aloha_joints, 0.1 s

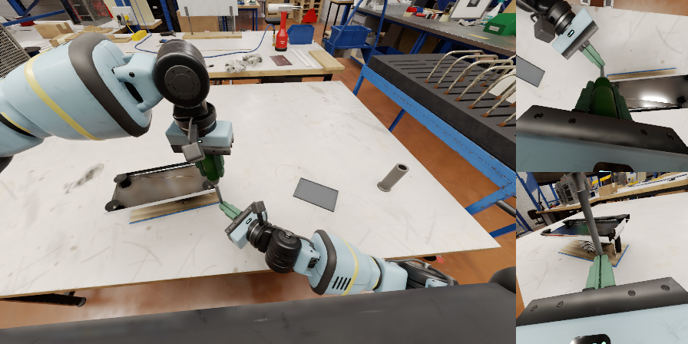R joints 54 24 -70 116 -21 -38 -125, 454 73 88, 70 69 -19, 71 -71 0, 1. L joints 123 26 -84 104 97 -97 70, 466 80 238, 0 0 -100, 14 99 0, 30. Torso joints 399. Base. Camera 194 -6 540, 65 -5 -76, -8 -100 0
[2.153, 0.457, -1.473, 1.809, 1.697, -1.690, 1.226, 0.27, 0.944, 0.424, -1.221, 2.033, -0.364, -0.655, -2.182, 0.01, 0.399, 0.000, 0.000, 0.000]

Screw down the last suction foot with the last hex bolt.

[2.152, 0.465, -1.472, 1.814, 1.699, -1.681, 1.432, 0.01, 0.943, 0.423, -1.219, 2.033, -0.367, -0.652, -2.181, 0.00, 0.399, 0.000, 0.000, 0.000]
